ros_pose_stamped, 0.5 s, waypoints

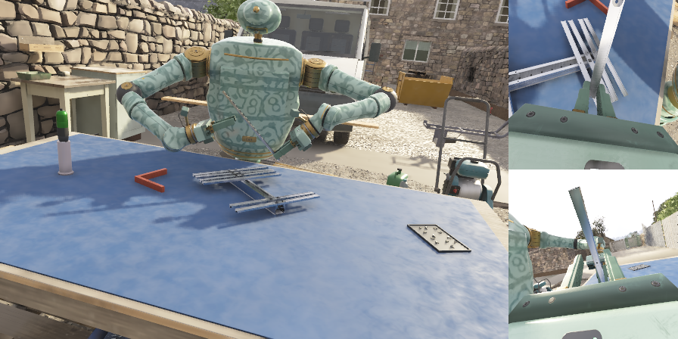R 440 -59 219, 2 91 41, 100 -1 -2, 38. L 440 106 116, -1 -72 -69, -100 0 1, 14. Base. Camera 1677 25 457, -95 1 -31, -2 100 9
right_pose: {position: {x: 0.4402, y: -0.0594, z: 0.2185}, orientation: {x: -0.391, y: -0.377, z: -0.592, w: 0.595}}
right_gripper: {position: 0.0377}
left_pose: {position: {x: 0.4398, y: 0.1058, z: 0.1164}, orientation: {x: 0.653, y: -0.649, z: 0.273, w: 0.281}}
left_gripper: {position: 0.0139}
base: {forward: 0.0000, left: 0.0000, turn_left: 0.000}

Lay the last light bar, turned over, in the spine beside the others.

right_pose: {position: {x: 0.4388, y: -0.1114, z: 0.1897}, orientation: {x: -0.478, y: -0.464, z: -0.524, w: 0.530}}
left_pose: {position: {x: 0.4805, y: 0.1445, z: 0.1176}, orientation: {x: 0.761, y: -0.600, z: 0.154, w: 0.192}}
left_gripper: {position: 0.0000}
base: {forward: 0.0000, left: 0.0001, turn_left: 0.000}
